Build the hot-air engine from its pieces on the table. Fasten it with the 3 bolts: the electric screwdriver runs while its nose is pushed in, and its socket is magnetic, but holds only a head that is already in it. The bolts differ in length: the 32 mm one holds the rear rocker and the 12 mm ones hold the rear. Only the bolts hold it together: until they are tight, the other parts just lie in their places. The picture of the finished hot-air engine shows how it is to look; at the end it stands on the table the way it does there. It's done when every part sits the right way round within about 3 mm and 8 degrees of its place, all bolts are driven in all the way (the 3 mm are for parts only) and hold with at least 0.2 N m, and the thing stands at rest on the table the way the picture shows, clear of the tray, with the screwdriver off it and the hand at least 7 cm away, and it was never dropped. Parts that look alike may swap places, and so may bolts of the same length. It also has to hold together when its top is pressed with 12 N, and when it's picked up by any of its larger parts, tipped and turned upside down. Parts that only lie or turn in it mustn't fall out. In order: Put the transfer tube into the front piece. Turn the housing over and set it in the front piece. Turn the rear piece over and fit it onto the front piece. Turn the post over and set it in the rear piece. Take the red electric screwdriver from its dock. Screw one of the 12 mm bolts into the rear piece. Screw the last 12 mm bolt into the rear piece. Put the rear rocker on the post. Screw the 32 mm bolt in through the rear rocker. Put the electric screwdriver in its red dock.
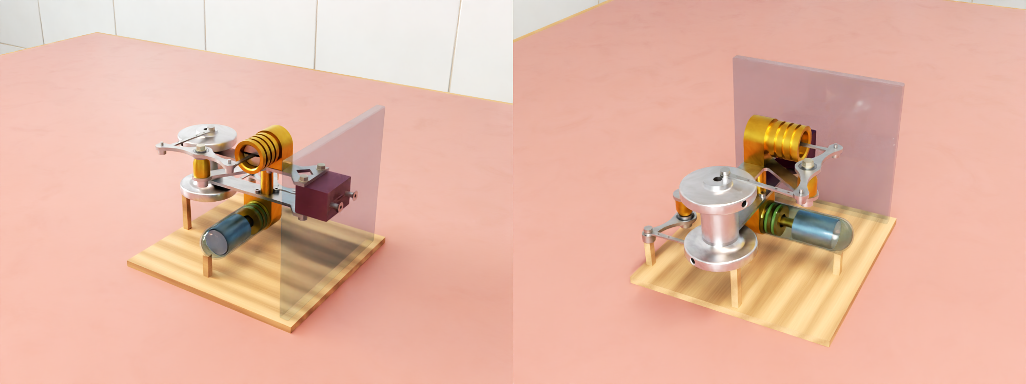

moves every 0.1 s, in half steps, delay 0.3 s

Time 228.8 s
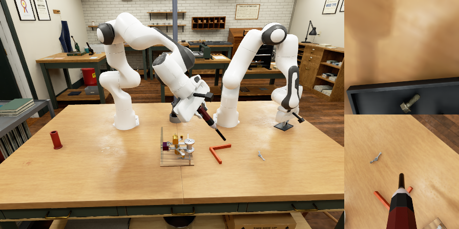C526 R528593439561579501446544428029e427514524 L690668550499600501412500452002e637520549

L548478426503490508500
L555486415505488508500
L552490407503488508500
L546488404503488508500
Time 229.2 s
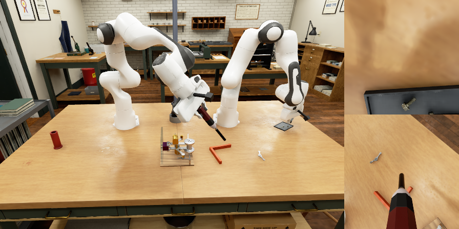C526 R528593439561579501446543428029e427514524 L696661540496600501415497447002e633518545

L535488399503488508500
L527488393503488508500
L515488394503488508500
L501488398503488508500
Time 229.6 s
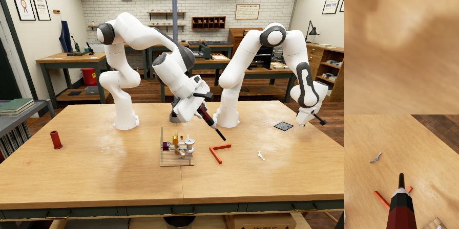C526 R528593439561579501446543428029e427514524 L706659518489599504422494438002e635522536

L489488399503488508500
L483488397505488508500
L473488396505488508500
L463488399505488508500
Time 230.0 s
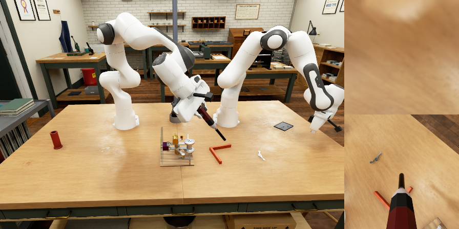C526 R528593439561579501446543428029e427514524 L706657499484599505427491432002e634525529

L455490404503488508500
L449490404503488510500
L444490409505488510500
L438488413505488508500
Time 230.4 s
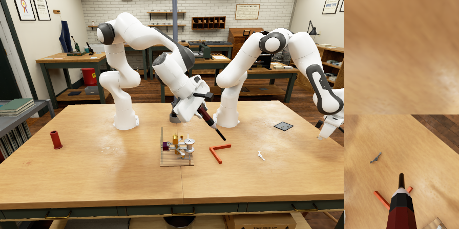C526 R528593439561579501446543428029e427514524 L698654476477597507435490424002e632528522

L433486418505488508500
L429488422505490508500
L425490428505490508500
L422490435505488510500
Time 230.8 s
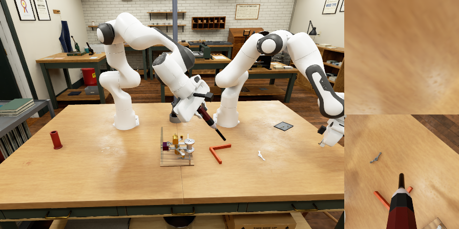C526 R528593439561579501446544428029e427514524 L686652460472596508442490419002e628529516

L416488437507488509500
L413488441507490507500
L407488446507490507500
L405488452507488507500
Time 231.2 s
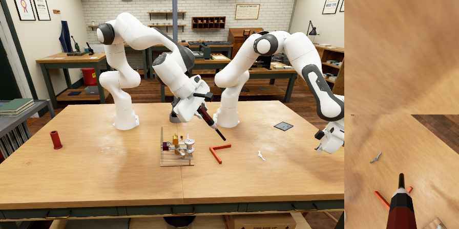C526 R528593439561579501446544428029e427514524 L668649444465593510451491413002e624530513

L404488458507488507500
L400488463507490507500
L399490467507490509500
L397490471507490509500
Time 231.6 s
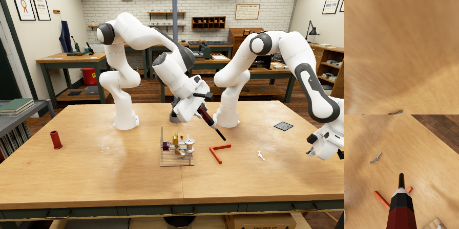C526 R528593439561579501446544428029e427514524 L650647436460591511458493409002e618529510

L396490477507490507500
L394488481507490507500
L395488489507488507500
L395488495509488507500
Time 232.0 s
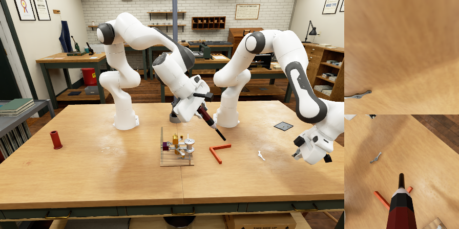C526 R528593439561579501446544428029e427514524 L626645429454588513466496406002e612527510

L394488501509490507500
L394490505509490509500
L397490513509490507500
L397490519509490507500
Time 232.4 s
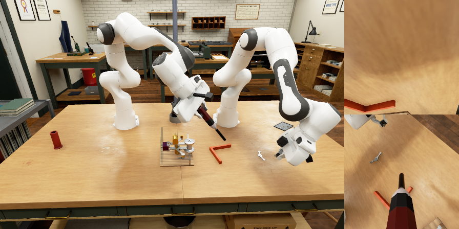C526 R528593439561579501446544428029e427514524 L604643429448585514474500403002e605524511

L398490525509490507500
L400490531509490507500
L404490532509492507500
L410490532509492507500
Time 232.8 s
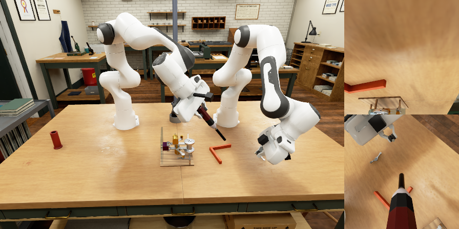C526 R528593439561579501446544428029e427514524 L583641433443581515482506402002e600521514

L424484527507494505500
L437478520504496504500
L457474510502498504500
L470478505
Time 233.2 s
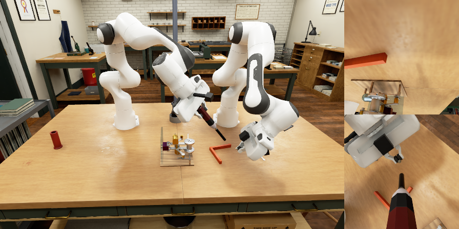C526 R528593439562579501446544428029e427514524 L565638439439578516487510401002e595518519

L486484501
hold
hold
hold
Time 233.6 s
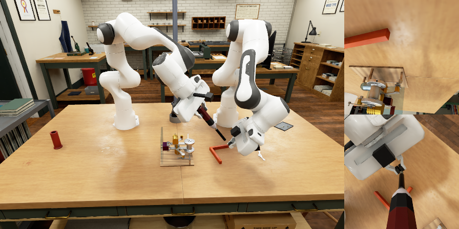C526 R528593439562579501446544428029e427514524 L560634440438577516488511401002e593516522

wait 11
L500500500500498500500
hold
hold
hold
hold
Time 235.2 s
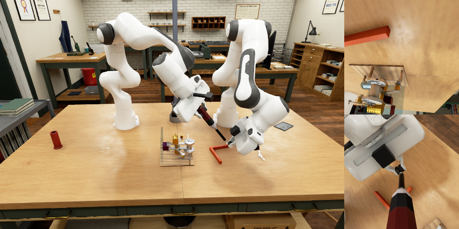C526 R528593439561579501446544428029e427514524 L560634440438577516489511401002e593516522

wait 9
L500498498
L496492498
L492486497
L488482497
L490484497
L492486499
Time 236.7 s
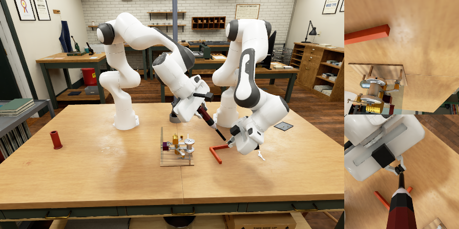C526 R528593439561579501446544428029e427514524 L559632440438577515489511401002e592515523

L496490500
L496492500
L496496500
L494496501
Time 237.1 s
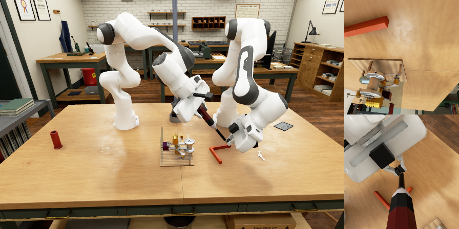C526 R528593439561579501446544428029e427514524 L558629440438577515489511401002e592514524

L494494499
L494492499
L492490501
L492490501
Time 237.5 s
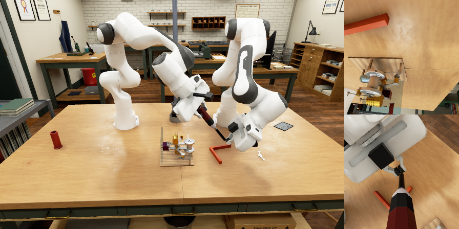C526 R528592439561579501446543428029e427514525 L557629440438577516489511401002e592514524

L492490501
hold
hold
L498500500
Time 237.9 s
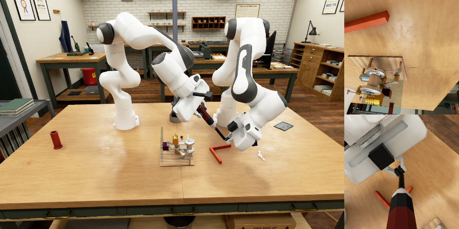C526 R528592439561579502446544428029e427514525 L556628440438577516489511401002e592514525

L500502500
L502504500
hold
L500502500
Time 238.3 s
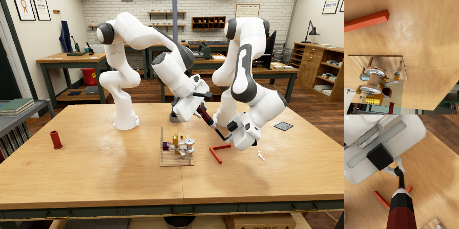C526 R528592439561579501445543428029e427514525 L556628440438577516489511401000e592514525

R500498500500500500500 L500500500
hold
hold
hold
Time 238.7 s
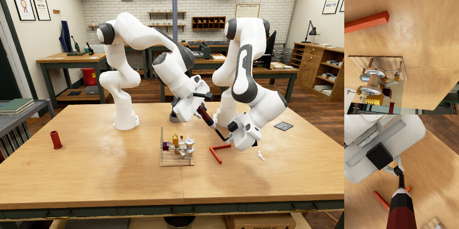C526 R528592439560580501445542428029e427514525 L556628440438577516489511401000e592514525

hold
hold
hold
hold
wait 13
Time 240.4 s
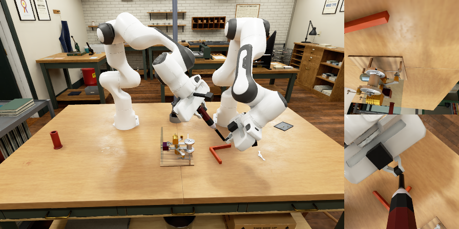C526 R528592439561580501445543428029e427514525 L557628440438577516489511401000e592514525

hold
hold
hold
hold
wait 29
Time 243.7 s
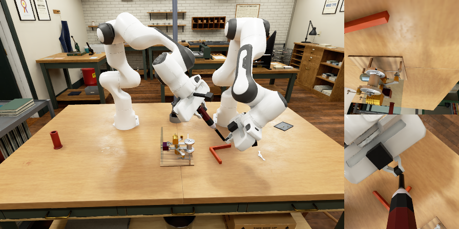C526 R528592439561580501445543428029e427514525 L557628440438577516489511401000e592514525

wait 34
R496496500 L502496500
R488486501 L514486497
R478478504500502502500 L528478494500500500514
R467480515503508510500 L543476490498502498510
R458490528508514519500 L553484487496506498500
R449498541510518525500 L572496480490512497500
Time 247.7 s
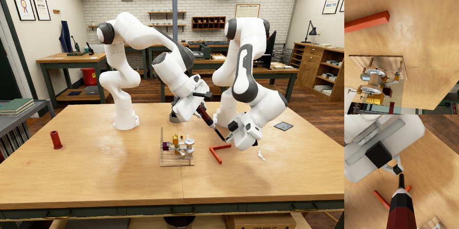C526 R526591439561579501445543428029e426513527 L558627439438577516489511401000e592513526

R446500545510518527500 L590510474486518495500
R444500547509518529500 L602514471484520495500
R442500547509520529500 L606516471484520495500
R442496547509520529500 L608514474483520493500
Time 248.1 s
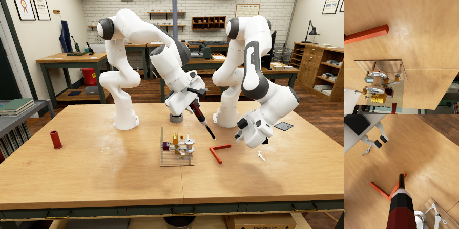C526 R517589445549587499432538437029e425509538 L571624436440579515482506402010e596514525

R440496545507520530500 L607514479483520493500
R438496546507522530500 L605516485483520493500
R440496547505522530500 L604520491485522493500
R444496545504520528500 L604518499485522493500
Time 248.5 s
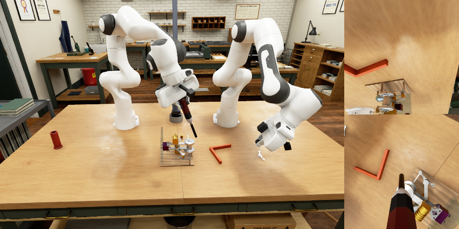C526 R504589456527596499416523452029e424506551 L596628430446583514466494406010e601517520

R449500541504518526500 L605516505485520493500
R457508534504516522500 L603516509485520493500
R468518527502512518500 L604518515485522493500
R481532516501508512500 L602516521487522493500
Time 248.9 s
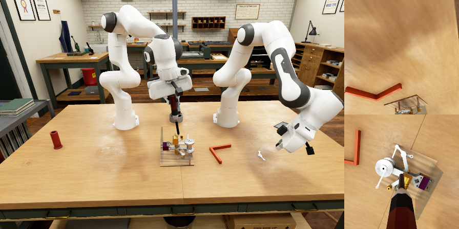C526 R493589464510599499407509464029e424506562 L615631429451586513453486413010e607521517

R493542507 L603514525487522491500
R500538502 L601516529487522493500
R502526502 L599514533487522493500
R500512502 L600518541487522493500
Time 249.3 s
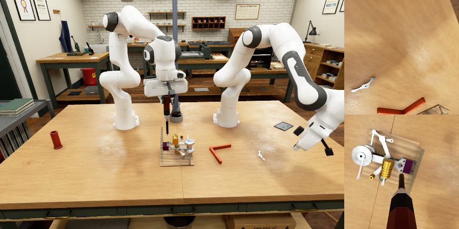C526 R488594469499600500404499472029e424506564 L636634432457589512439480424010e613523516

L596518546487522493500
L593518554489522491500
L589514558489522491500
L582514561489524493500
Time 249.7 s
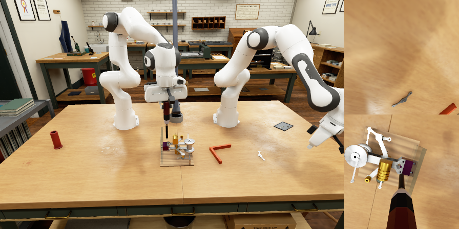C526 R488599469499600500404499472029e425506563 L657638439462592510426476437010e619524517

L582514565491524493500
L576516570491524491500
L573514576491522491500
L567516582491524493500
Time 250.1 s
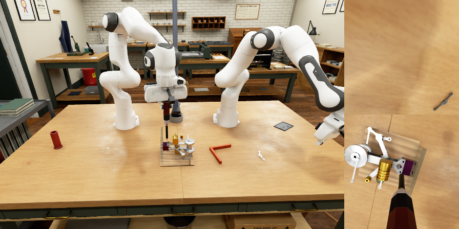C526 R488599469499600500404499472029e424506563 L675641452469595508415476453010e624524520

L566514585491524493500
L558516589491524491500
L548514592491524491500
L539514597493524491500
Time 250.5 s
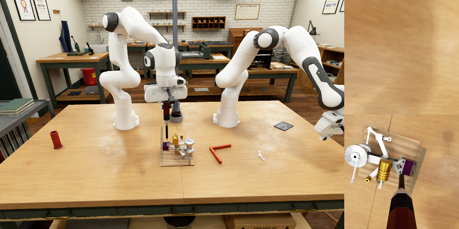C526 R488599469499600500404499472029e424506563 L692644470476597506406478473010e628524524

L535514601493524491500
L527514602495524490500
L519516603495524492500
L505516602495526492500
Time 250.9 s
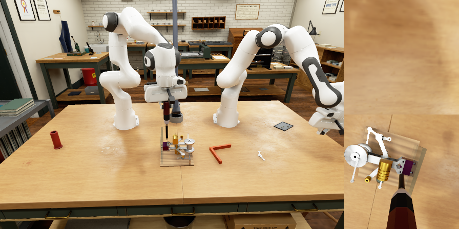C526 R488599469499600500404499472029e424506563 L701647490483598504402484492010e629521531

L493518605495526490500
L481518602495526490500
L473518599497526490500
L464516594497526492500
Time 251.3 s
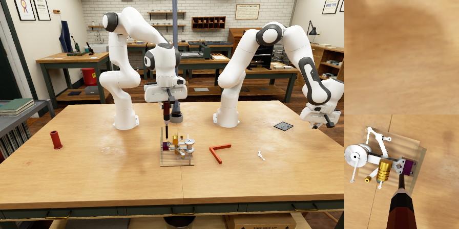C526 R488599469499600500404499472029e424506563 L703650508489599503401488509010e629518539

L461514586497524492500
L466512571497518494500
L475510556500514496500
L483508540500510496500
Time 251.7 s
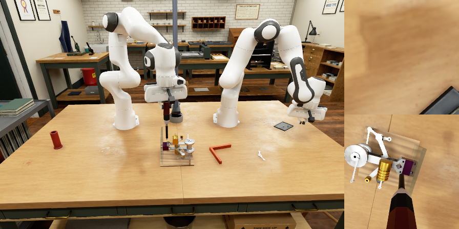C526 R488599469499600500404499472029e424506563 L696654531497600501405497531010e627515546

L488506527500506498500
L493504513
hold
L500500500500500500500
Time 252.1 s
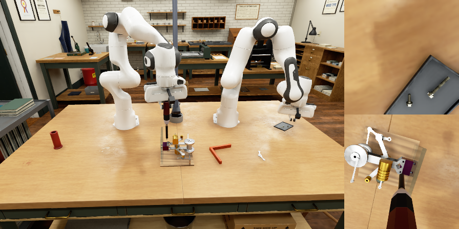C526 R488599469499600500404499472029e424506563 L692656539500600500408500538010e626514550

hold
hold
hold
hold
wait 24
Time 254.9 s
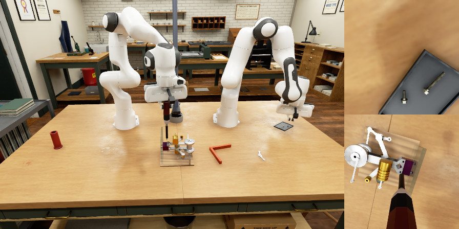C526 R488599469499600500404499472029e424506563 L692656540500600500408500539010e626514550

hold
hold
hold
hold
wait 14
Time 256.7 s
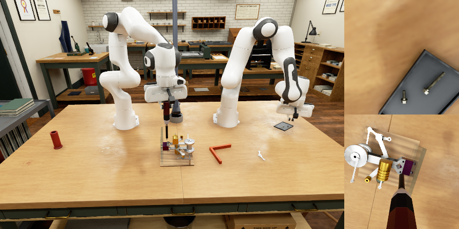C526 R488599469499600500404499472029e424506563 L692656540500600500408500539010e626514550

hold
hold
hold
hold
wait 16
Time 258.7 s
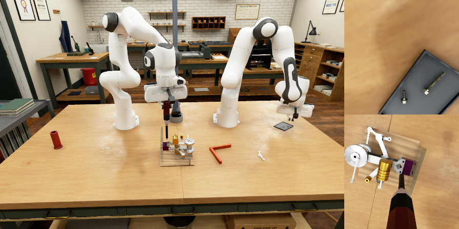C526 R488599469499600500404499472029e424506563 L692656540500600500408500539010e626514550

hold
hold
hold
hold
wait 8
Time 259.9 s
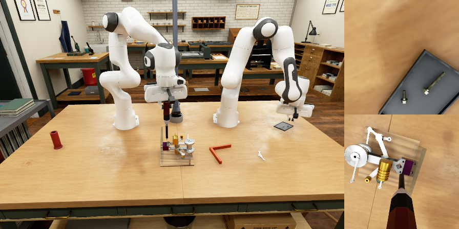C526 R488599469499600500404499472029e424506563 L692656540500600500408500539010e626514550

hold
hold
hold
hold
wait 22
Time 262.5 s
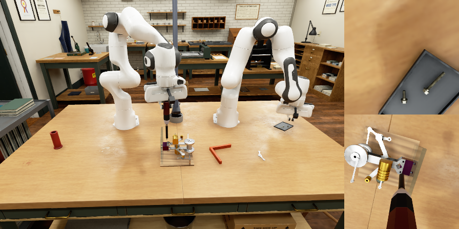C526 R488599469499600500404499472029e424506563 L692656540500600500408500539010e626514550

hold
hold
hold
hold
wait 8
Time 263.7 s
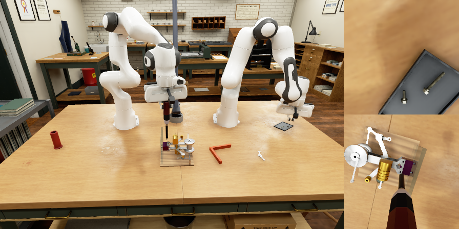C526 R488599469499600500404499472029e424506563 L692656540500600500408500539010e626514550

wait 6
R502502500
R506508499
R506512499
R502510500
R500506500
hold
hold
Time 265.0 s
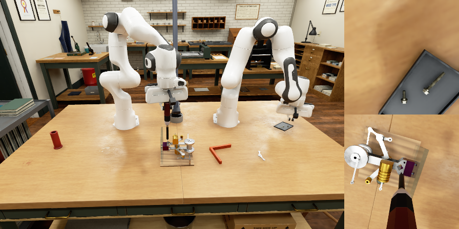C526 R488601469499600500404499472029e425506561 L692656540500600500408500539010e626514550

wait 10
R500500500
R500502500
R500504500
hold
R500502500
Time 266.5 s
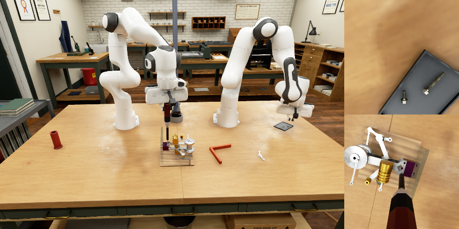C526 R488602469499600500404499472029e425506561 L692656540500600500408500539010e626514550

R502502498
hold
hold
R500498500500500500500
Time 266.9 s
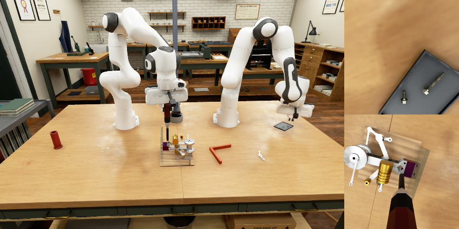C526 R488603469499600500404499472029e425506560 L692656540500600500408500539010e626514550

R500500500
R500502500
hold
hold
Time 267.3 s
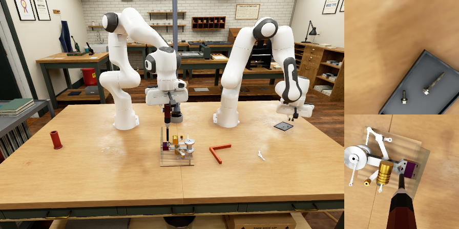C526 R489603469499600500404499472029e425506559 L692656540500600500408500539010e626514550

hold
hold
Re491498493
hold
hold
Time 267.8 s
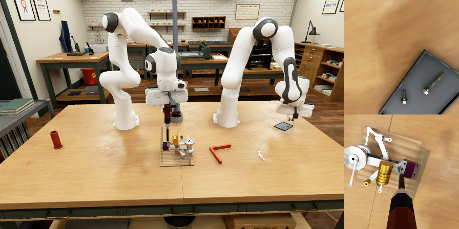C526 R489603469499600500404499472029e425506559 L692656540500600500408500539010e626514550

R500498500
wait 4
R500502500
R500504500
R500508500
R500508500
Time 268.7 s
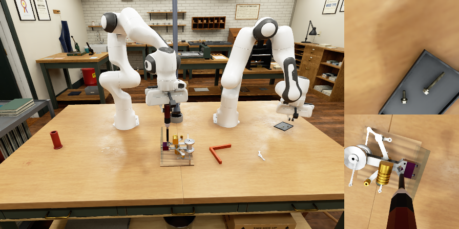C526 R489603469499600500404499472029e424506558 L692656540500600500408500539010e626514550

R500510500
R500510500
R500510500
hold
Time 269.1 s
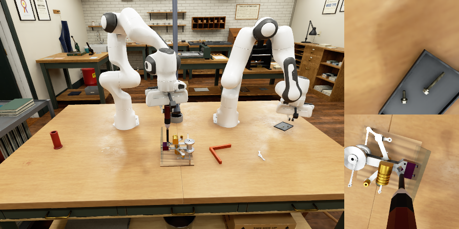C526 R489604469499600500404499472029e424506557 L692656540500600500408500539010e626514550

hold
hold
hold
R498508502
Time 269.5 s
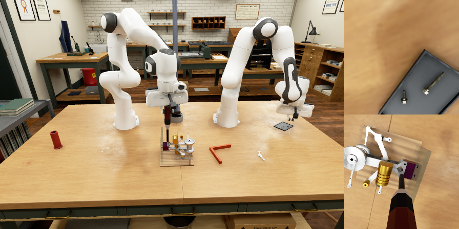C526 R489605469499600501404499472029e424506557 L692656540500600500408500539010e626514550

hold
hold
R500508500
hold
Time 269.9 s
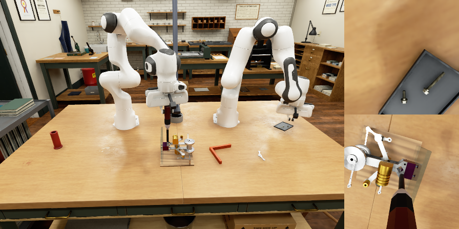C526 R489605469499600500404499472029e424506557 L692656540500600500408500539010e626514550

R500508500
hold
hold
hold
